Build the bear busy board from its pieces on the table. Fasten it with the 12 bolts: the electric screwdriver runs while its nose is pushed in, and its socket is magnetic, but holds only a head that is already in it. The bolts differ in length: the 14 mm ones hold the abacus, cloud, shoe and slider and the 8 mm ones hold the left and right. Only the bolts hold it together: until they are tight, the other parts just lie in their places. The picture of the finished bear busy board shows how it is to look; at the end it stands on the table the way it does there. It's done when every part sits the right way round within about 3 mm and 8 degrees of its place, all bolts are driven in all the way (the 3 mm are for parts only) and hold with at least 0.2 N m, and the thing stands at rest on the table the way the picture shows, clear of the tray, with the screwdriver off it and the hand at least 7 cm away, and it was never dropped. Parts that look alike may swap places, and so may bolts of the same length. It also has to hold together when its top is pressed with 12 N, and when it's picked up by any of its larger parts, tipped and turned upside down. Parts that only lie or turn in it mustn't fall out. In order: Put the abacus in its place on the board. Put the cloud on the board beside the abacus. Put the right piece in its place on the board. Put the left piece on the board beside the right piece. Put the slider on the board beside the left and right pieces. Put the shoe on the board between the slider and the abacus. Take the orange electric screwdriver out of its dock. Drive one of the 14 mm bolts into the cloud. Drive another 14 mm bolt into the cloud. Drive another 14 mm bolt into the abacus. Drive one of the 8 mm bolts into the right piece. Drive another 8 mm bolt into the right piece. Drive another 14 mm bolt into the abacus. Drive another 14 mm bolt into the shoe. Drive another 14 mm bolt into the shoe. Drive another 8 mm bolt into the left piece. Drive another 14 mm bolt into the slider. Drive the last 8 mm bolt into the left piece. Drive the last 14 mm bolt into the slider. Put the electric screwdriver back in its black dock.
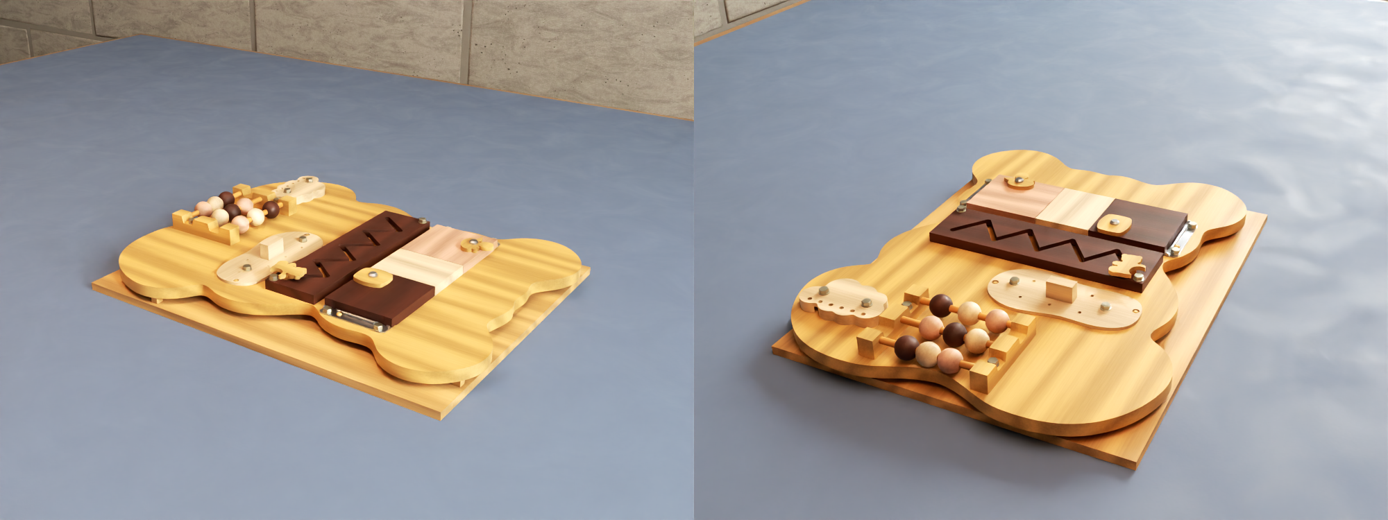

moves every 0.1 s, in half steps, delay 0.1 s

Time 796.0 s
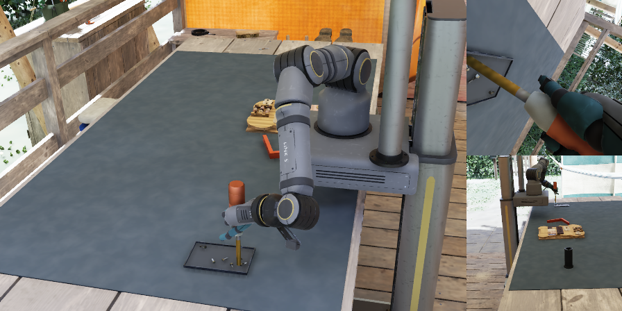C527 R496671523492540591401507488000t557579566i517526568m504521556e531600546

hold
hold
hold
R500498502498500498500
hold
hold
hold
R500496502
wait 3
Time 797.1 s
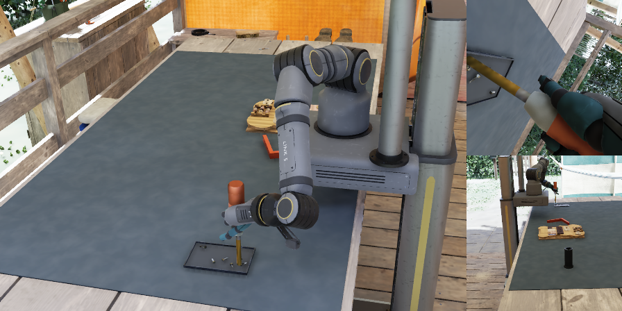C527 R496671523492540591401508488000t557579566i517526568m504521556e531599546

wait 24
R501500506
R503508525
R504514540500500500500
R502518537
R502516521
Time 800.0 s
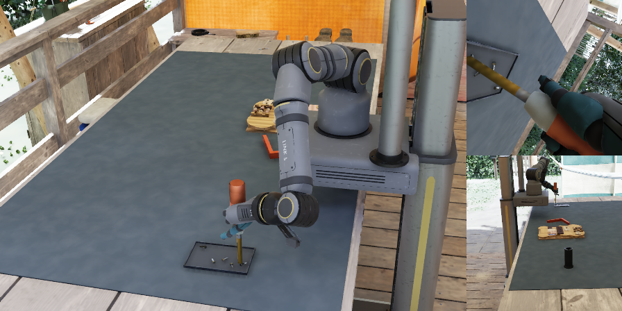C527 R496673527492540591401508488000t557579566i517526568m504521556e530598547

R501514506
R502510502
R500506502
R500504502
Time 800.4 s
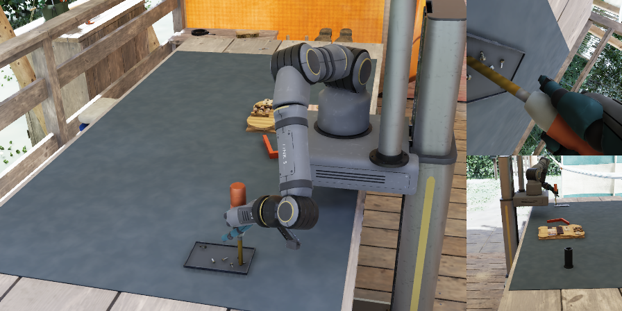C527 R497676529492540591401508488000t557579566i517526568m504521556e530599547

R501502504
R503502507
R504502509
R507502514
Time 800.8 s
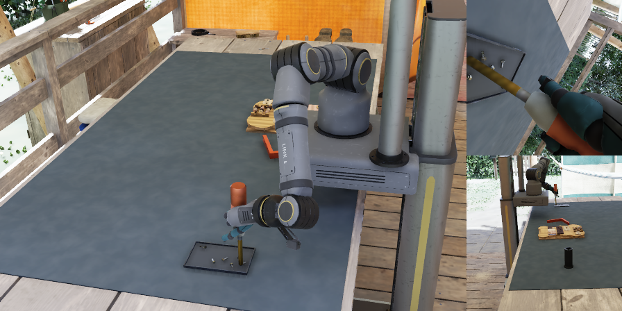C527 R497676529492540591401507488000t557579566i517526568m504521556e530599548

R510502519
R511500523
R511500527
R510500529
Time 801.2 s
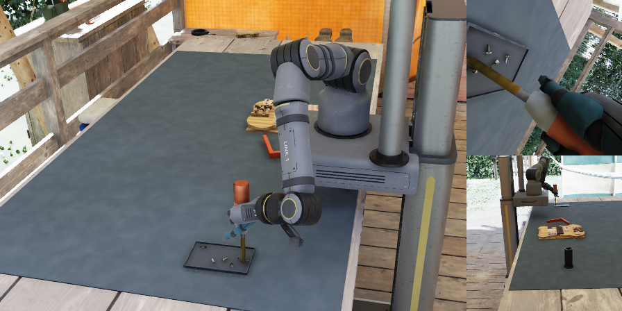C527 R499676532492541591401507488000t557579565i517526568m504521556e529597548

R508500528
R508500528
R506500528
R504502528
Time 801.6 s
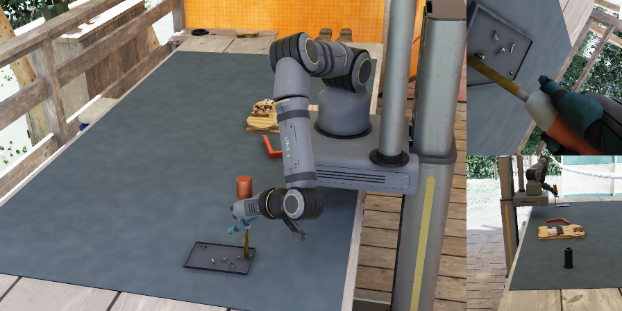C527 R500676536492541591401507488000t557579565i517526568m504521556e529594550

R504500528502502500500
R503500525e490498508
R504500519
R505502513
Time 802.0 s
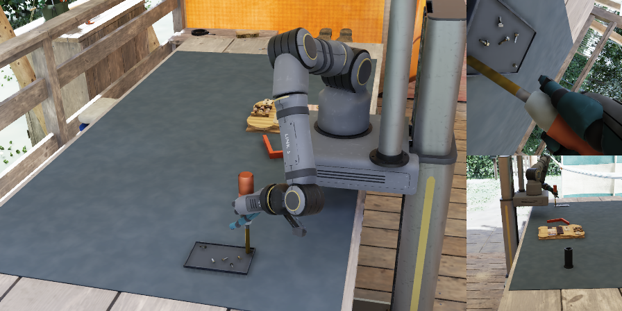C527 R501676540492541591401507488000t557579565i517526568m504521556e528592552

R506500511
hold
R503498507
R501496504
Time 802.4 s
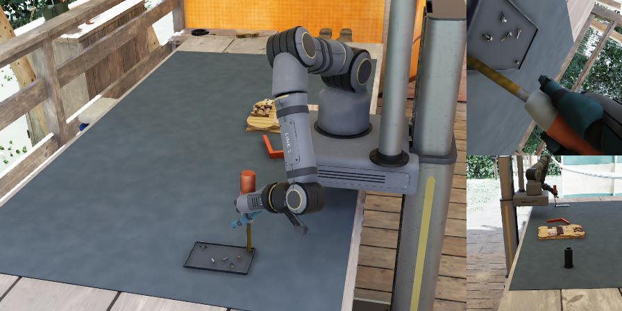C527 R502676542492541591401507489000t557579565i517526568m504521556e528591552

R501496504
hold
hold
hold
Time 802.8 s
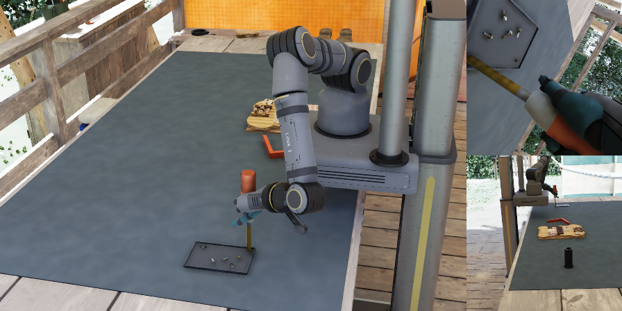C527 R502676542492540591401507489000t557579565i517526568m504521556e528591552

hold
hold
hold
hold
hold
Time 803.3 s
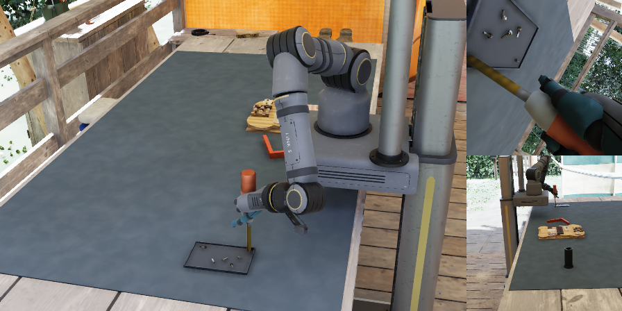C527 R502676542492540591401507489000t557579565i517526568m504521556e528591552

hold
hold
hold
hold
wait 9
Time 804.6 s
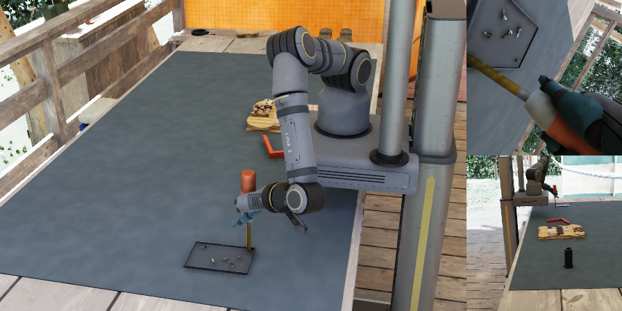C527 R502676542492540591401507489000t557579565i517526568m504521556e528591552

hold
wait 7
R500496502
R498492500
R493482503498500498500
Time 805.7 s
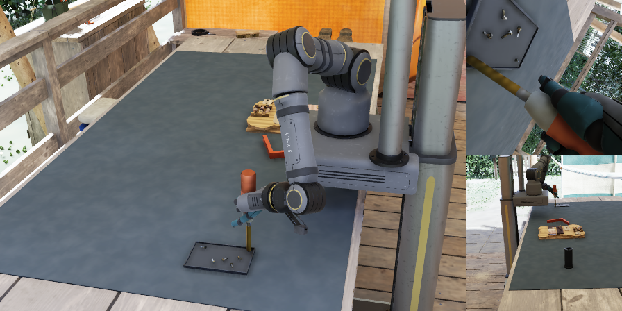C527 R502676542492540591401507489000t557579565i517526568m504521556e528591552

R491470506497498495500
R486456517492492488500
R483440531487484483500
R477426542482480478500
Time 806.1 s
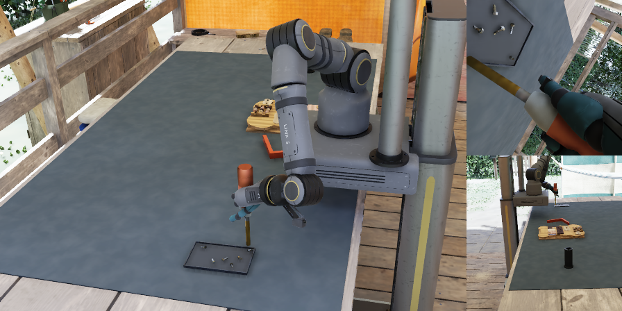C527 R501671543492542591401510487000t557579565i517526568m504521556e528586555

R474416546481476475500
R472416545481472473500
R470422543481470473500
R471432539481470475500
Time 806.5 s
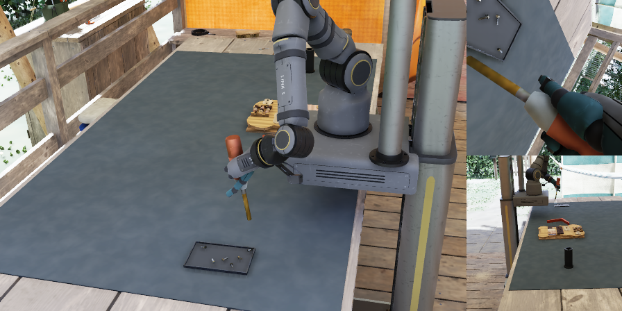C527 R496658550486553584407522471000t557579565i517526568m504521556e533567573

R470444535482468478500
R473454529482466478500
R474464525484466480500
R475468521484464480500
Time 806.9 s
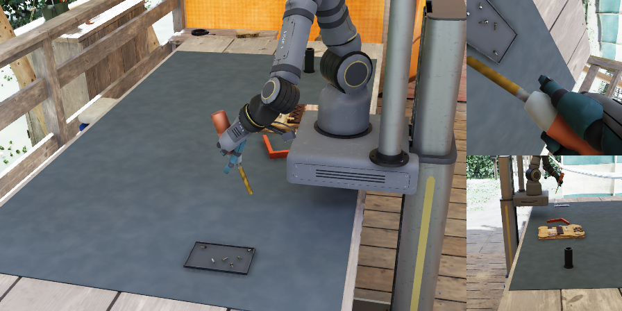C527 R491648556479564574419531450000t557579565i517526568m504521556e547556588

R476474517485462483500
R477476511485462484500
R480478508487462485500
R481480502487460485500
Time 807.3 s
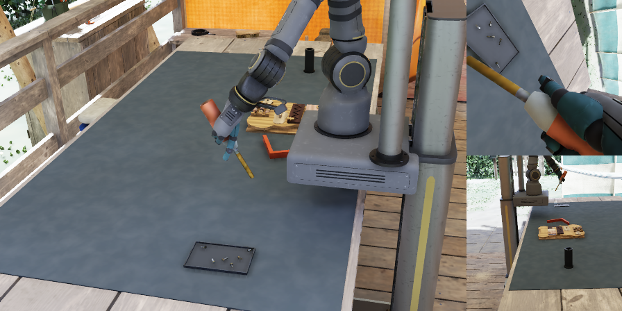C527 R486644559471573562437534430000t557579565i517526567m504521556e560553593

R482482496488458487500
R482486488490458490500
R483492482494458489500
R485502472499458487500
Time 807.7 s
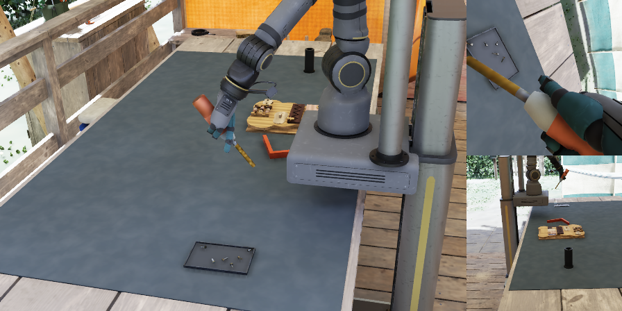C527 R483641558464580548460533415000t557579565i517526567m504521556e564552595

R488512463501458488500
R488526450505458487500
R488540440510460484500
R488556430514464481500
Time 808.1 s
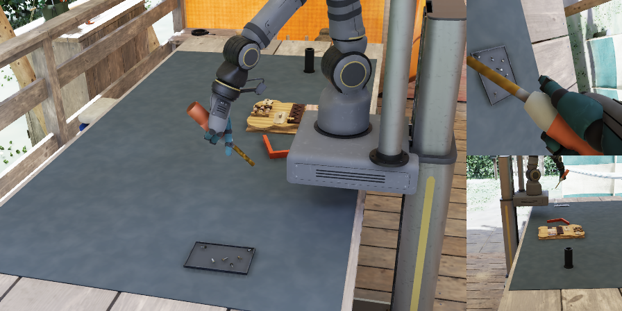C527 R480643551459583538486536408000t557579565i517526567m504521556e556553594

R487570426519468479500
R486584423519474478500
R487594428521478478500
R488602434519482479500
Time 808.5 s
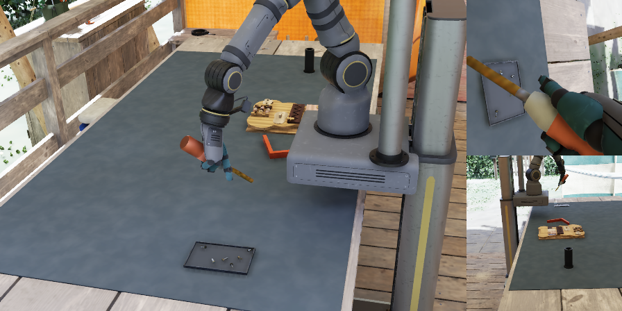C527 R478655537462584539510546412000t557579565i517526567m504521556e537560587

R490606441518486483500
R493610447516488485500
R494612454516490485500
R494614454516492485500
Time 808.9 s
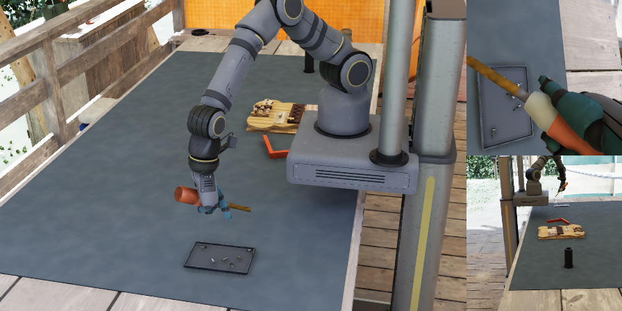C527 R476675526468582546525555420000t557579565i517526567m504521556e522576574

R492612453516492485500
R496588462511494488500
R498548479506496493500
hold
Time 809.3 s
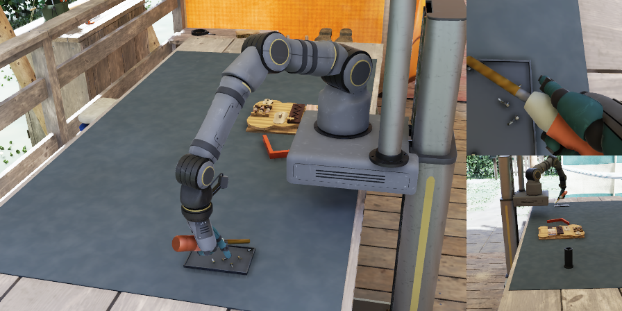C527 R474695518473580553534560427000t557579565i517526567m504521556e515598562

hold
R500496500498500502500
hold
hold
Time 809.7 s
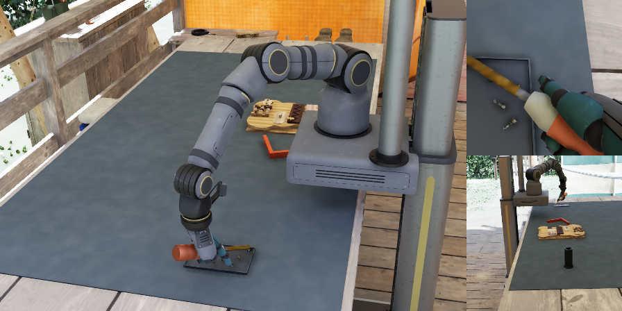C527 R474697517473580554535560428000t557579565i517526567m504521556e515601561

hold
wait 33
R499498504
R490508516500508500500
R484518527500516500500
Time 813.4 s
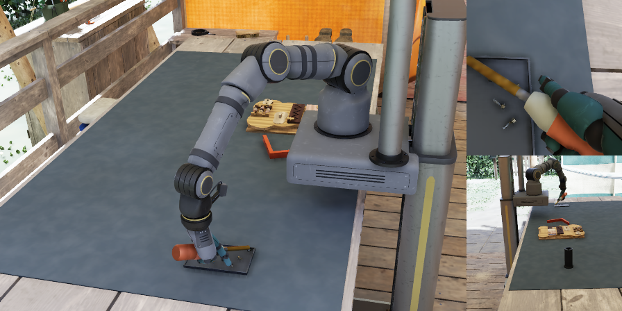C527 R474697517473580554535560428000t557579565i517526567m504521556e515600561

R484520525498516500500
R493514515
R499506506
hold
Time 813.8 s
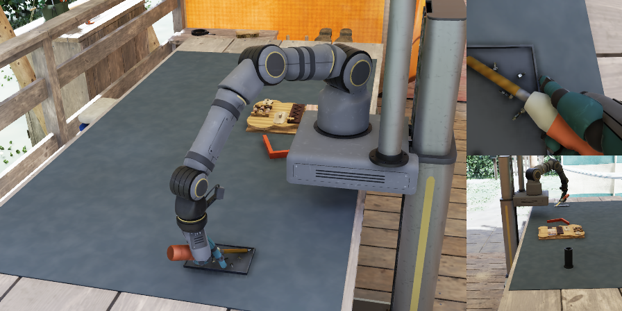C527 R472701521478580555529560425000t557579565i517526567m504521556e513602563

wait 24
R502498502
R503496503
R505496505
hold
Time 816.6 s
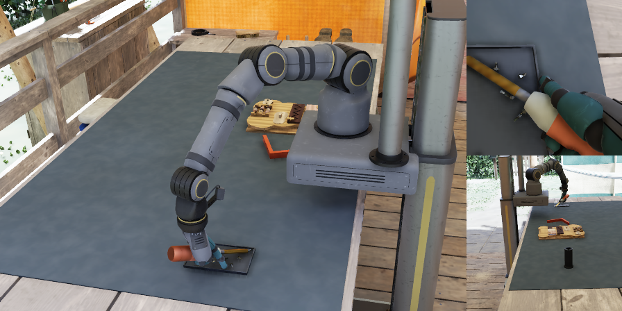C527 R473701521478580555529560425000t557579565i517526567m504521556e513602563

R503496503
R503496503
R504496501497498497500
R504498501491496494500
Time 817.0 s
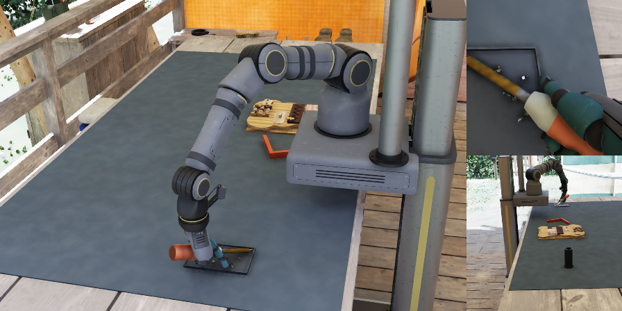C527 R473701521478580555529560425000t557579565i517526567m504521556e513601563

R502500498484494490500
R503500497480492488500
R503500497478490487500
R503500495477488485500
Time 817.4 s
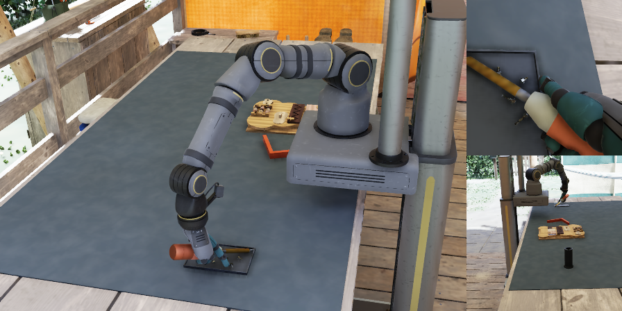C527 R474701520480585548534552422000t557579566i517526567m504521556e511601566

R503500497477488485500
R503500497475488484500
R503500497477490485500
R503500497477490485500
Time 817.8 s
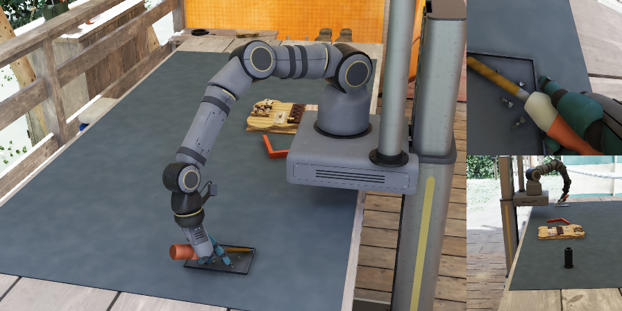C527 R474702519485593535544538418000t557579566i517526567m504521556e507604573

R505500495477490485500
R505498495477488485500
R503498495476488487500
R503498497476490487500
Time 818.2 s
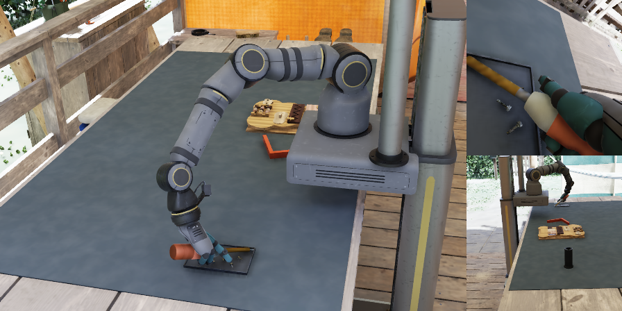C527 R475703517492598520552521417000t557579566i517526567m504521556e504608578

R503498497477490485500
R503498497477490485500
R503498497482492490500
hold
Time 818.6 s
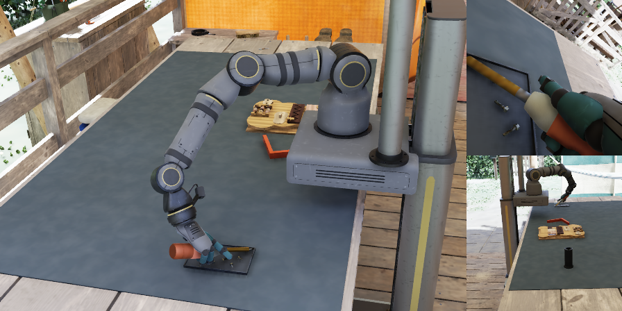C527 R476703516500600506559504419000t557579566i517526567m504521556e502614583

hold
hold
hold
hold
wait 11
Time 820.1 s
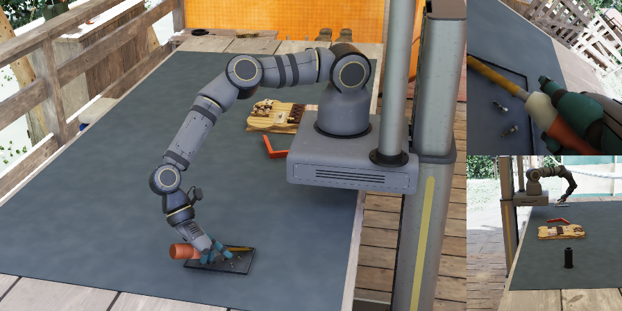C527 R476703515502600501560500420000t557579566i517526567m504521556e502616584

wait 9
R502496502502500500500
R500496502507504506500
R499496504514506509500
R497496505518510512500
R496496507522510513500
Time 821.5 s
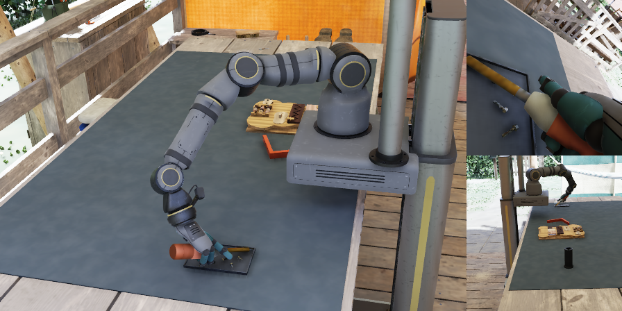C527 R476703516499600507558506419000t557579566i517526567m504521556e502614583

R496494507521510515500
R498494508521510515500
R498492508521512515500
R498494508521510515500
